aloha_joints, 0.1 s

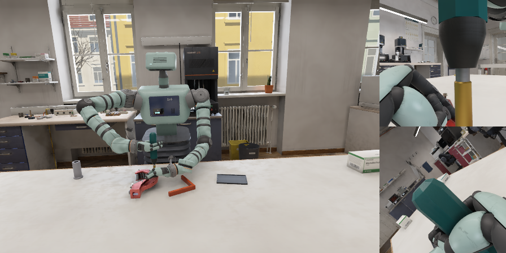R joints 86 54 -106 97 38 44 111, 465 -6 198, -50 87 -3, 86 49 -10, 0, tips 12 37 102, 17 36 103, 6 39 103. L joints 36 5 -22 66 110 -44 -29, 535 -85 52, -8 -86 -50, -79 36 -50, 0, tips 17 -37 68, 16 -32 101, 5 -37 62. Torso joints 222. Base. Camera 1517 77 515, -97 5 -22, 6 100 -3
[0.632, 0.087, -0.380, 1.152, 1.919, -0.766, -0.509, 0.00, 0.017, -0.037, 0.068, 0.016, -0.032, 0.101, 0.005, -0.037, 0.062, 1.505, 0.944, -1.848, 1.686, 0.668, 0.762, 1.929, 0.00, 0.012, 0.037, 0.102, 0.017, 0.036, 0.103, 0.006, 0.039, 0.103, 0.222, 0.000, 0.000, 0.000]

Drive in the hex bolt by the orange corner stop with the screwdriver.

[0.634, 0.085, -0.378, 1.144, 1.920, -0.767, -0.515, 0.00, 0.017, -0.037, 0.068, 0.015, -0.033, 0.101, 0.005, -0.037, 0.063, 1.497, 0.941, -1.848, 1.679, 0.665, 0.771, 1.927, 0.00, 0.026, 0.062, 0.088, 0.015, 0.014, 0.088, 0.004, 0.034, 0.099, 0.222, 0.000, 0.000, 0.000]
